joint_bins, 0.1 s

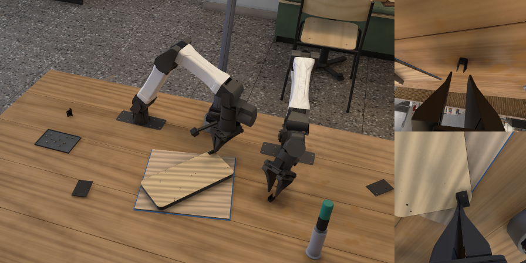R joints 77 29 84 69 89 -66, 179 52 47, -4 -4 -100, -60 -80 5, 1. L joints -8 -29 151 22 69 -27, 301 291 36, 58 -28 -76, 43 90 1, 27. Camera 1355 363 1150, -73 -24 -64, -32 95 1

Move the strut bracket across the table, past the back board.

128 128 128 128 128 128 0 127 132 130 124 127 126 93
